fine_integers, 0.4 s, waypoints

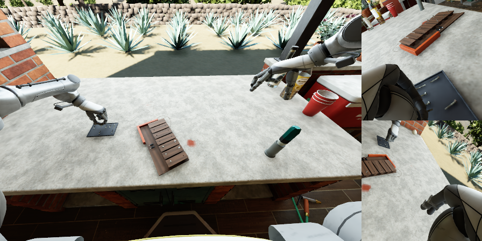R 539 -378 281, 0 0 -100, 64 77 0, 104, tips 9 -10 133, 26 112 135, 7 112 136, -11 43 71. L 635 443 22, -17 1 -99, -8 100 2, 0, tips 19 -44 122, 20 -56 124, 7 -47 73, -11 -45 65. Base. Camera 136 -3 553, 69 -3 -72, -4 -100 0
53916,-37776,28092,-10749,-29494,32,10370,878,-982,13309,2579,11226,13494,707,11224,13566,-1108,4340,7107,63549,44349,2192,1208,-29698,-194,0,1863,-4432,12222,1954,-5636,12356,675,-4688,7344,-1083,-4500,6530,0,0,0

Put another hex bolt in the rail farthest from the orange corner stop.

53898,-37806,28093,-10751,-29496,25,10324,922,-979,13368,2599,11237,13455,705,11238,13565,-1112,4313,7031,61847,40571,5301,1106,-28438,-2708,3,1762,-4628,12122,1954,-5529,12261,675,-4690,7558,-1083,-4400,6630,1,-1,-2
